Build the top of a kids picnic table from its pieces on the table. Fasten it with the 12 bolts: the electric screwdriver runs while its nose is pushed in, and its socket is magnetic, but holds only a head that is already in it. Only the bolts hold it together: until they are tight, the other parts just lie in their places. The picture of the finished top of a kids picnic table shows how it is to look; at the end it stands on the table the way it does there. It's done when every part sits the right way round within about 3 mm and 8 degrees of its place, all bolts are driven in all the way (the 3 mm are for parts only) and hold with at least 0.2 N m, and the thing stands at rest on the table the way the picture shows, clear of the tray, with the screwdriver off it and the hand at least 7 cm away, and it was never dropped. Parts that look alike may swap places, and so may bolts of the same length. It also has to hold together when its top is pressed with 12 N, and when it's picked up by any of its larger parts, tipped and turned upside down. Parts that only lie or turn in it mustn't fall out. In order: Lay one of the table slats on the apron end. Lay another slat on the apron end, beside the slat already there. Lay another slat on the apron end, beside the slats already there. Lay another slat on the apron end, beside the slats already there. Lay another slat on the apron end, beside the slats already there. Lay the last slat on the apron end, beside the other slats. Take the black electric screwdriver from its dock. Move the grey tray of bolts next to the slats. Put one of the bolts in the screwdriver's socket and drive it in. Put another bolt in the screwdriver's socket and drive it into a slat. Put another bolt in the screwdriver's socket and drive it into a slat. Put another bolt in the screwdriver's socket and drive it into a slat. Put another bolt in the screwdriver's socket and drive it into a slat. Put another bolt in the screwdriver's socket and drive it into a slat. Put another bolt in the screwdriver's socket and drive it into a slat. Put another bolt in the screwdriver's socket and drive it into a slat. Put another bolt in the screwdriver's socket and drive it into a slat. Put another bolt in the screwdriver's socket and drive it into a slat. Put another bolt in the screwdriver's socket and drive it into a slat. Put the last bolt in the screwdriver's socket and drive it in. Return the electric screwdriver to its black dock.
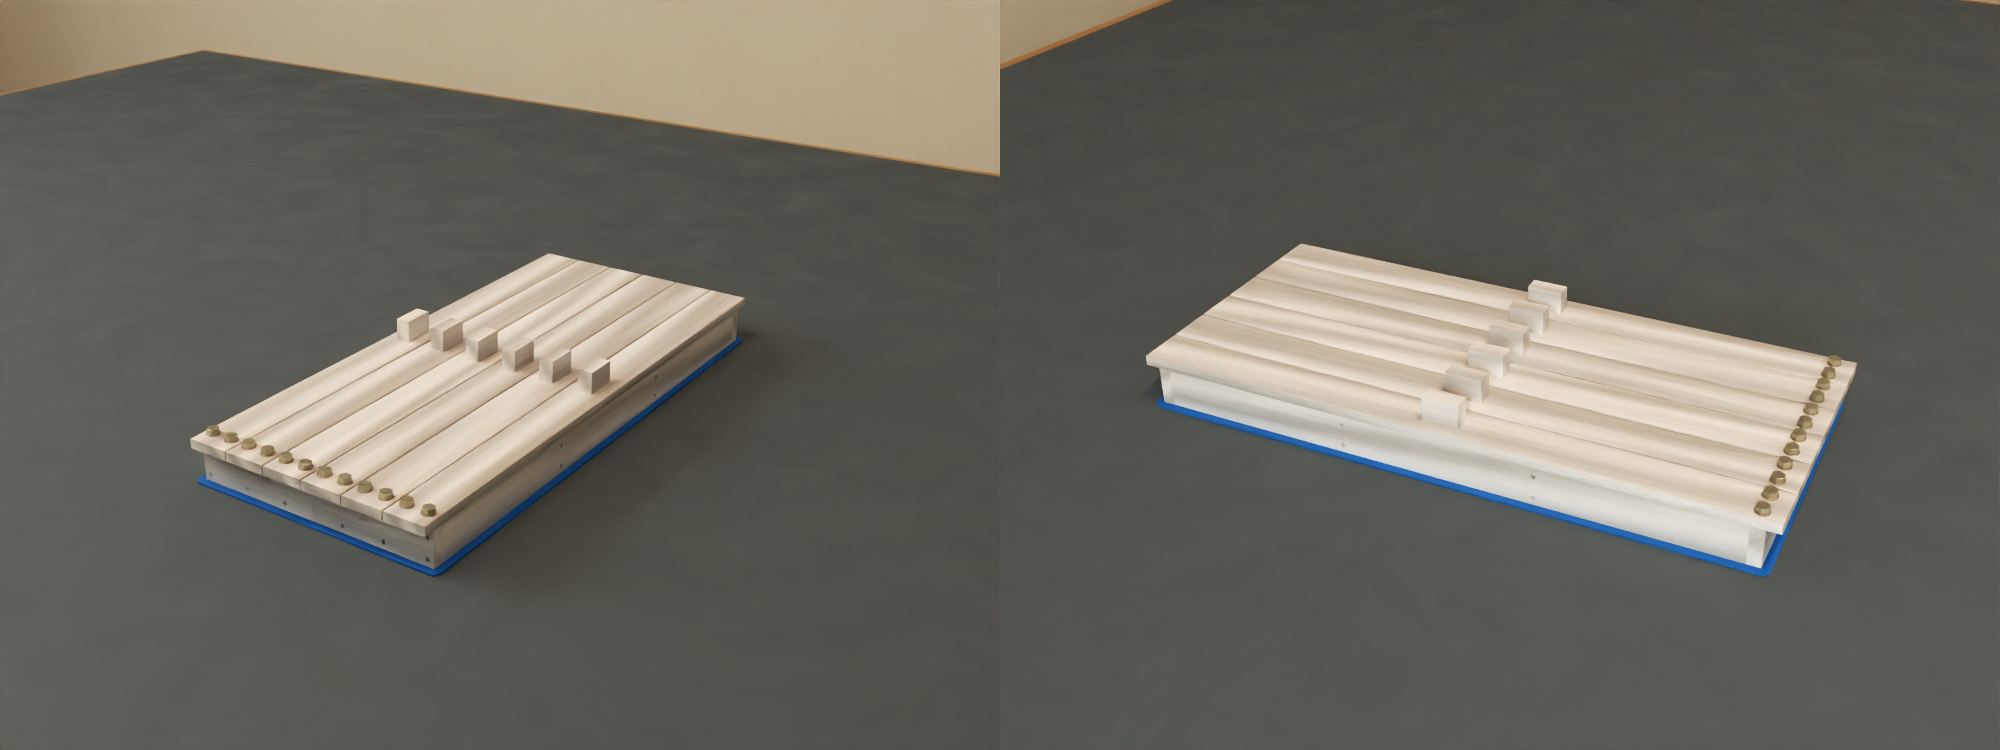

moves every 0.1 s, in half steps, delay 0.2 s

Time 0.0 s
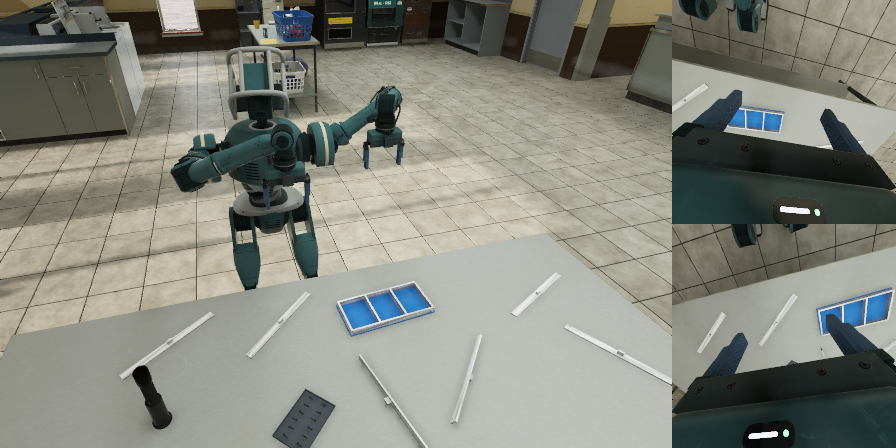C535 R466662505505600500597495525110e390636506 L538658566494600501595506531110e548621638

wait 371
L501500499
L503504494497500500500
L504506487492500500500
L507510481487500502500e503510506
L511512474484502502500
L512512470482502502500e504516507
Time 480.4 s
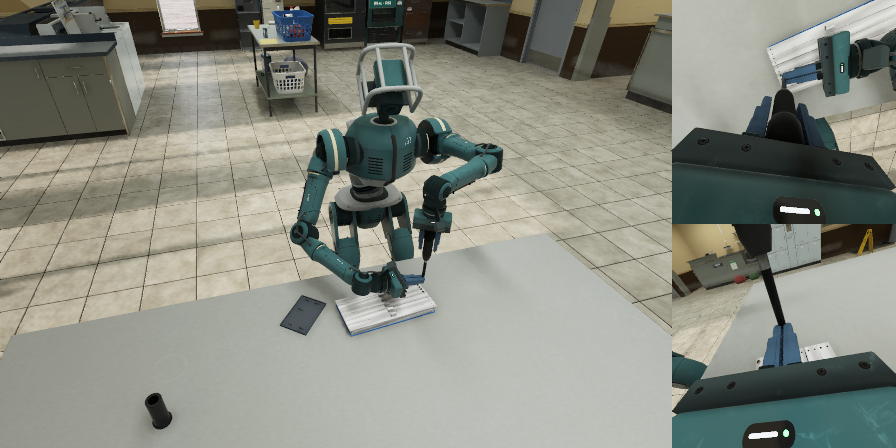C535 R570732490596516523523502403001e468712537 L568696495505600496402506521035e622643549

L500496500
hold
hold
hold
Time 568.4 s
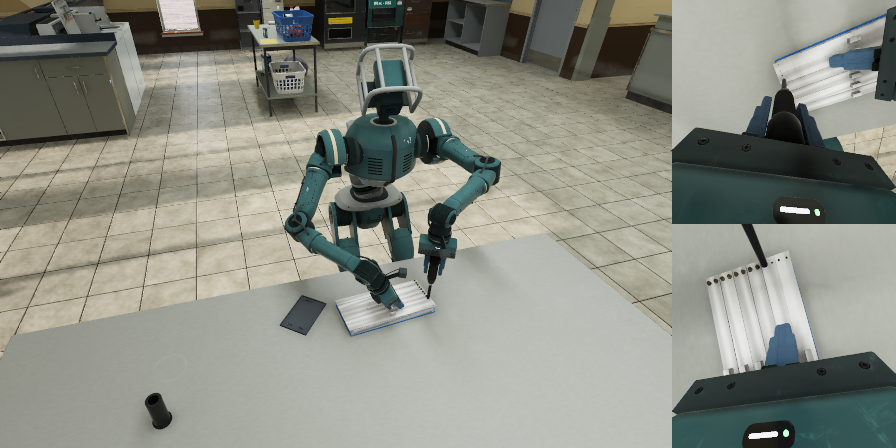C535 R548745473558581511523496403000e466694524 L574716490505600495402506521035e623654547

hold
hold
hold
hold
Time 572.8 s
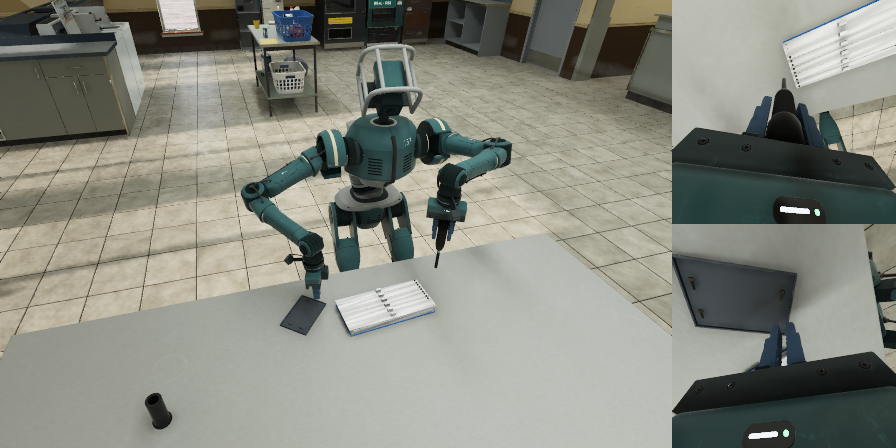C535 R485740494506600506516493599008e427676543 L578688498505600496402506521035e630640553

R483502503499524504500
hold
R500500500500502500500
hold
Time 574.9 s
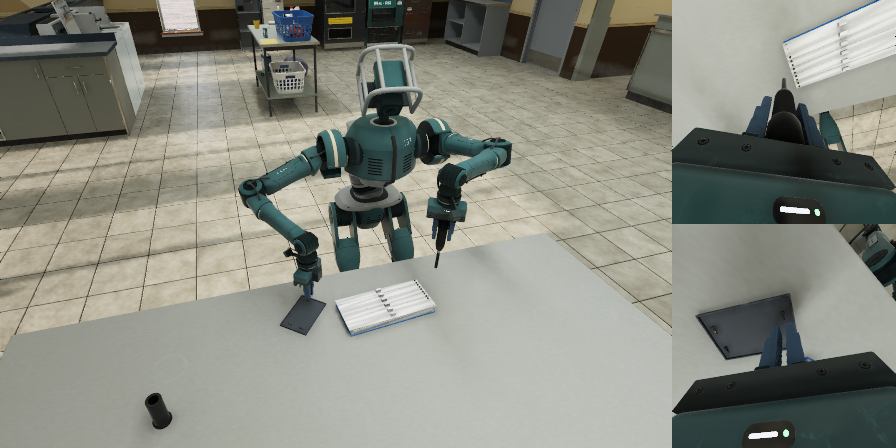C535 R480741493503600504543496590008e425675546 L578688498505600496402506521035e630640553

R496528502
R496528502
R499522499
R500516500
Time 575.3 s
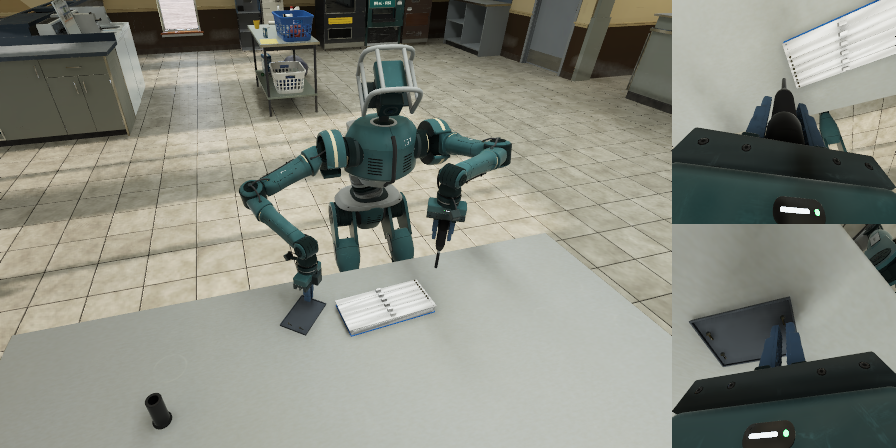C535 R480746494503600504544495590008e425676546 L578688498505600496402506521035e630640553

R500512500
hold
hold
R500502500500500500492
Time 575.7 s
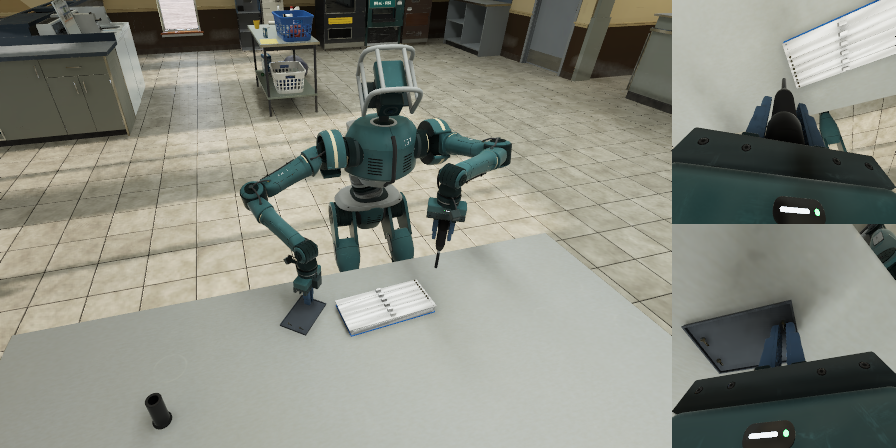C535 R480749493503600504544496590008e426677546 L578688498505600496402506521035e630640553

hold
hold
hold
hold
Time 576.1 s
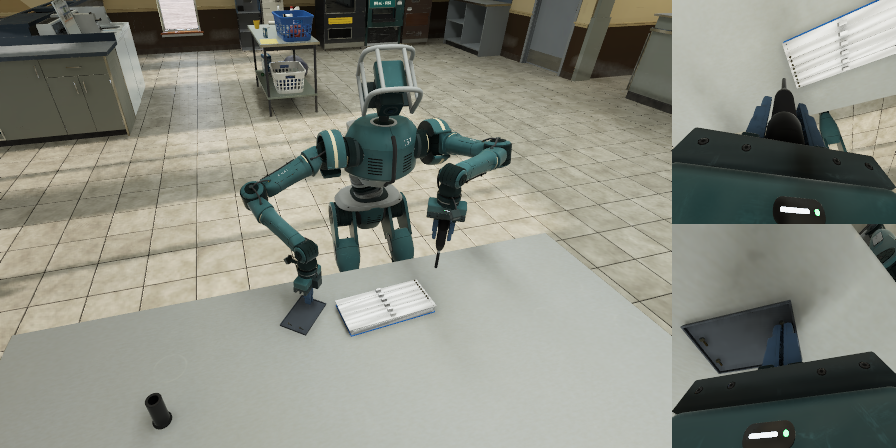C535 R480749494503600504544495590002e426677546 L579688498505600496402506521035e630640553

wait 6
R500500500
R500496500
R500488500
R500478500
R504472501501494499500
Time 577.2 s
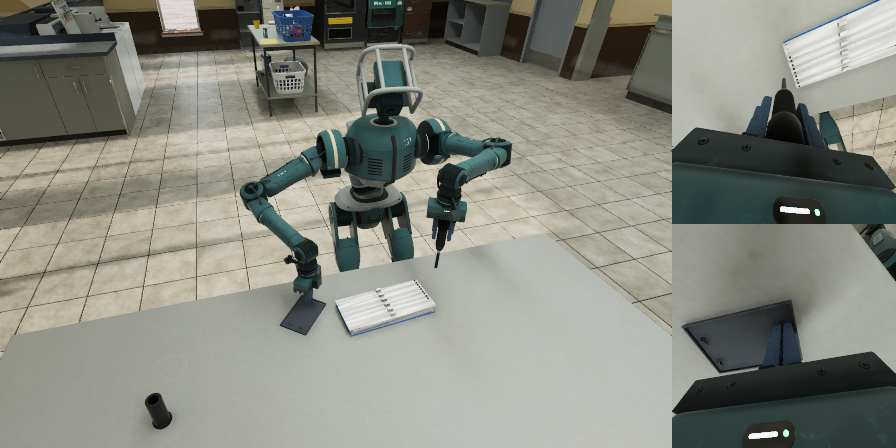C535 R480748493503600504544495590002e426677546 L578688498505600496402506521035e630640553

R516470501503482494500
R530474501501464487500
R545480502501444479500
R558486503499430472500
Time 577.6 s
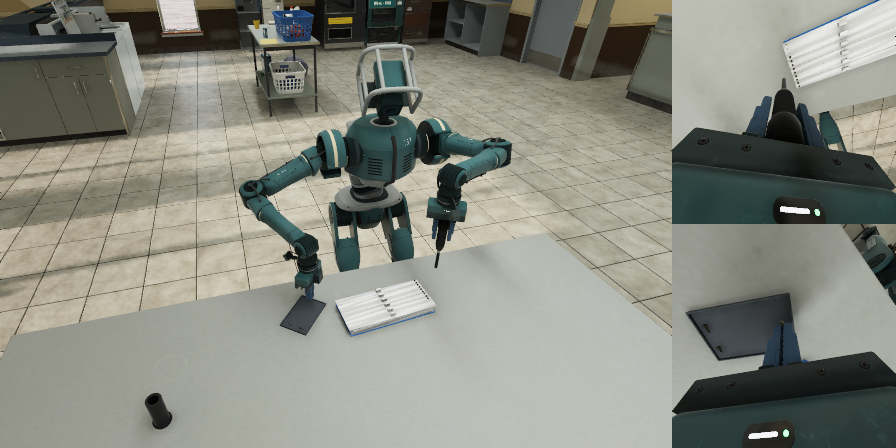C535 R482742494505600505536493593002e425676546 L578688498505600496402506521035e630640553

R568490501496420466500
R572492502491416463500e514508485
R572492502485414464500
R572490502481416462500
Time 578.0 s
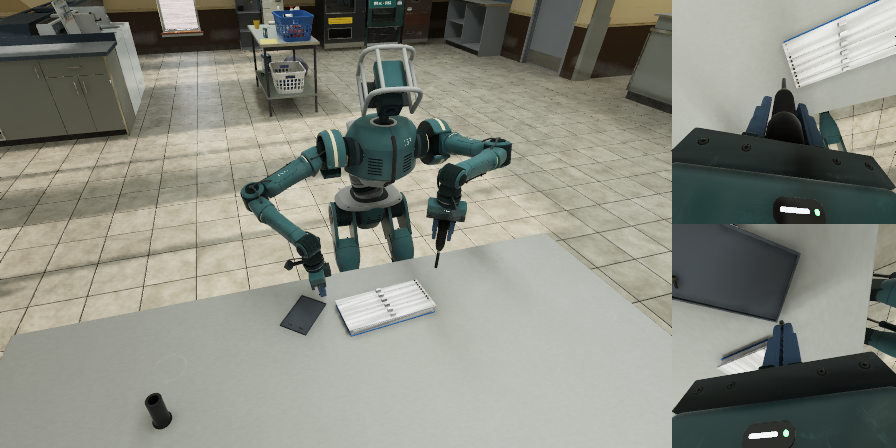C535 R492739497522597511482493598002e427677544 L578688498505600496402506521035e630640553

R571490504476418461500
R571488504471422458500
R571488504466424457500
R571486501462426456500
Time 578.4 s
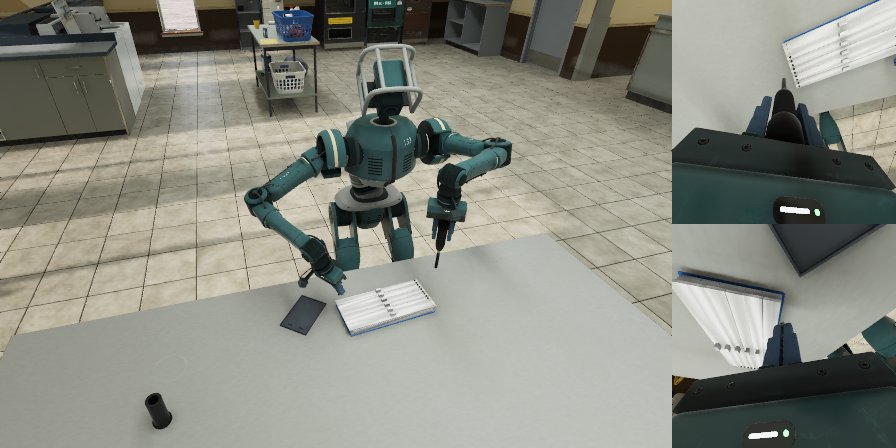C535 R502738499540590516431518570002e430680541 L578688498505600496402506521035e630640553

R571488501458428454500
R568486501453432453500
R569486502451436453500
R569486502446440452500
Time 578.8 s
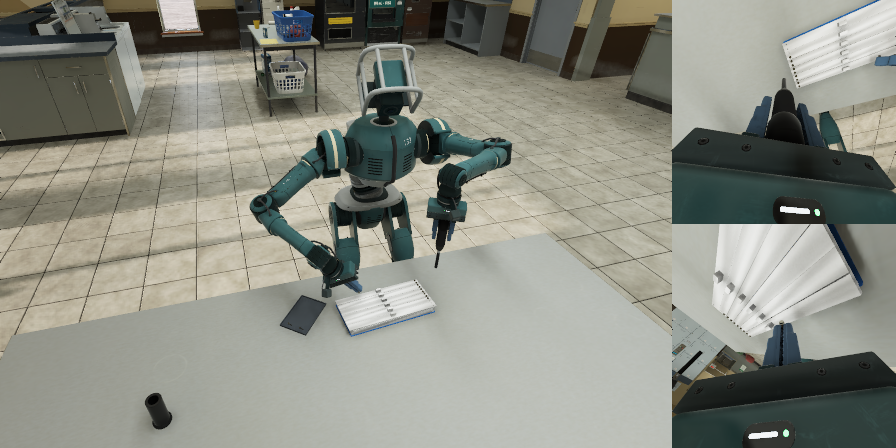C535 R514738497559579519419556516002e435686539 L578688498505600496402506521035e630640553

R569486502444442452500
R568486501441446449500
R568486501436452448500
R567486502434458448500
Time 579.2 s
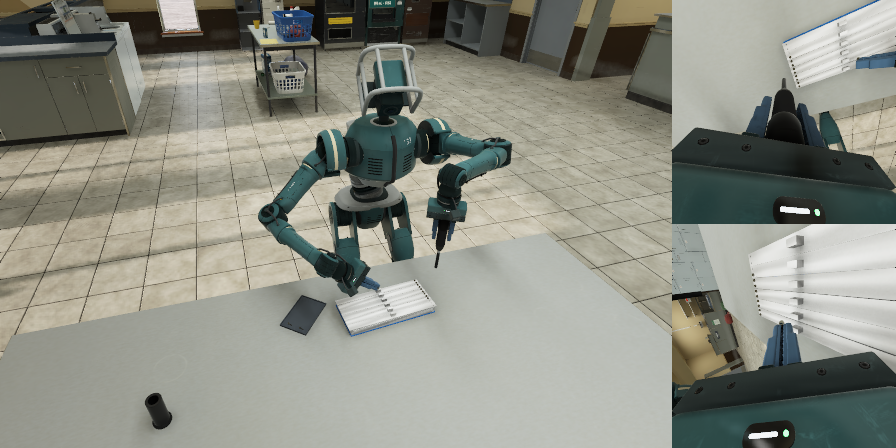C535 R528738494575563521448575459002e441694538 L578688498505600496402506521035e630640553

R567484502432462447500
R567484502431466448500 L497498500
R567486502429470447500 L490500499
R567486502434476451500 L482500499
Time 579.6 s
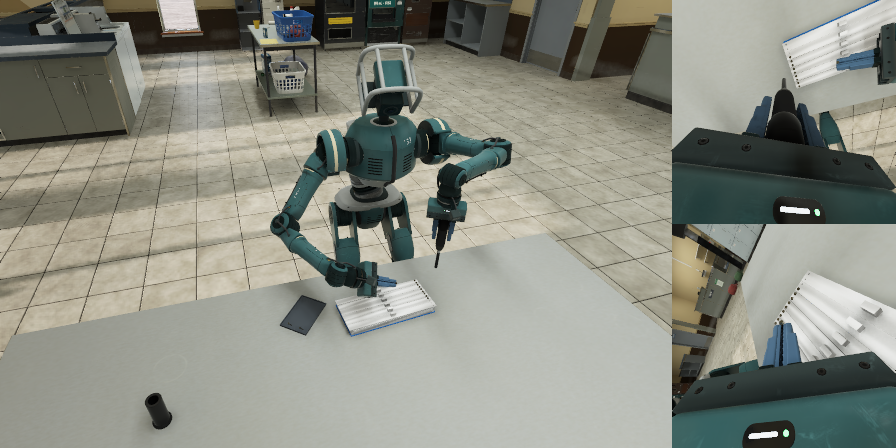C535 R545736491589541521494556417002e451704538 L578688498505600496402506521035e630640553

R565488507444484458500 L473502496
R561490508455490469500 L469502495
R551494510471494481500 L467504497
R540496510487498490500 L473502499
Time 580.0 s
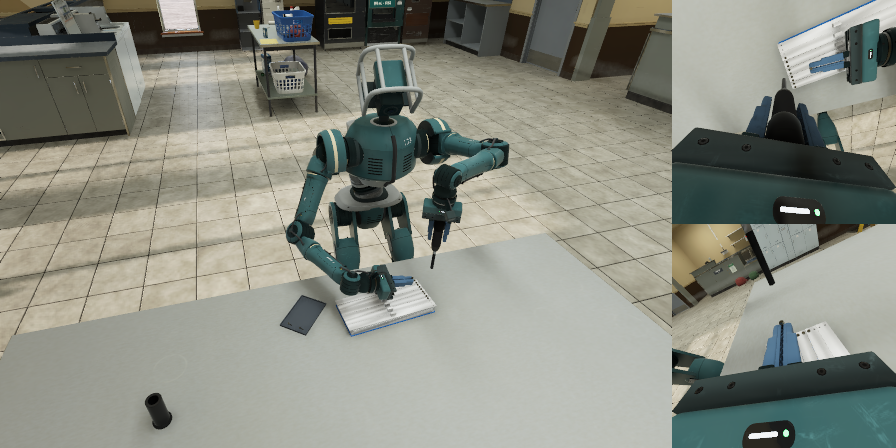C535 R562732489596519522520512403002e464713539 L574688497505600496402506521035e628640552

R526498508 L482500499
R514500505 L490500499
hold
R503500500
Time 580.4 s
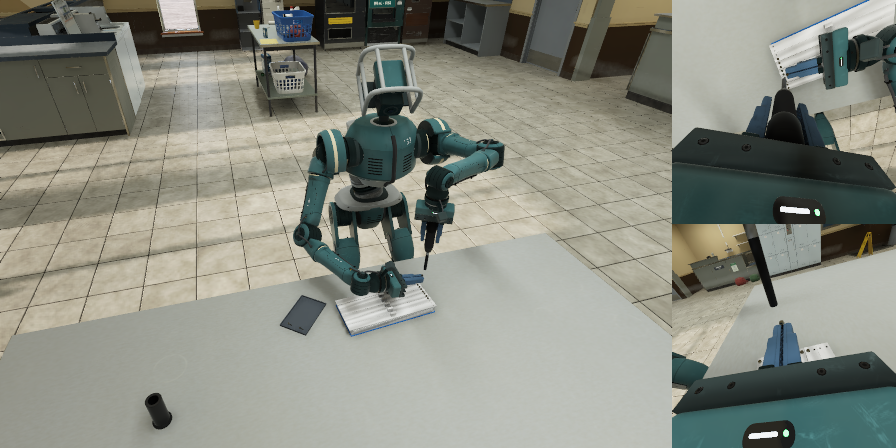C535 R569731490596515522522502403002e471716540 L569689497505600496402506521035e623640550

R500500500
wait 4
R500500500
hold
hold
